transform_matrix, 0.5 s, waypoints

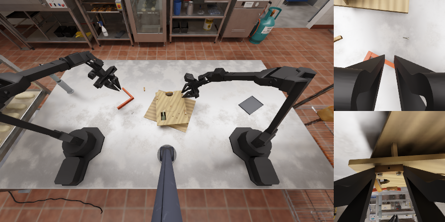R 382 -107 814, -5 68 -73, -100 -8 0, 33. L 343 283 914, -16 -41 -90, -94 34 1, 12. Head 0 60. Camera -93 0 1412, 50 0 -87, 0 -100 0
right matrix: 0.056 -0.997 -0.053 0.382 -0.729 -0.077 0.680 -0.107 -0.682 0.000 -0.731 0.814; gripper: 0.033
left matrix: -0.303 -0.940 -0.155 0.343 -0.845 0.340 -0.412 0.283 0.440 0.007 -0.898 0.914; gripper: 0.012
head: 0.001 1.046

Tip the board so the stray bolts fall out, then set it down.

right matrix: 0.079 -0.996 -0.030 0.380 -0.774 -0.080 0.628 -0.102 -0.628 -0.026 -0.778 0.839; gripper: 0.024
left matrix: -0.304 -0.941 -0.152 0.344 -0.846 0.340 -0.411 0.283 0.438 0.003 -0.899 0.914
